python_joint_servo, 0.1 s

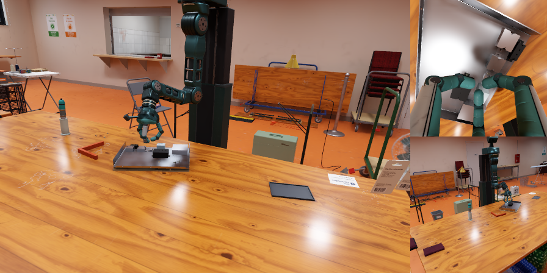R joints 11 -5 115 22 -77 146, 402 -24 72, 0 -1 -100, -91 -40 0, 15, tips 0 -16 137, 14 8 137, -14 8 136. Torso joints 715. Base. Camera 1225 714 494, -83 -45 -34, -49 87 5
arm.servo_j([0.195, -0.088, 2.009, 0.382, -1.336, 2.552])
arm.gripper.move(0.015)
arm.move_thumb(0.000, -0.016, 0.137)
arm.move_index(0.014, 0.008, 0.137)
arm.move_middle(-0.014, 0.008, 0.136)
torso.move(0.715)
base.move(0.000, 0.000, 0.000)

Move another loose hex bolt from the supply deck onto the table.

arm.servo_j([0.039, -0.065, 1.984, 0.395, -1.336, 2.545])
arm.move_index(0.014, 0.008, 0.136)
arm.move_middle(-0.013, 0.008, 0.136)
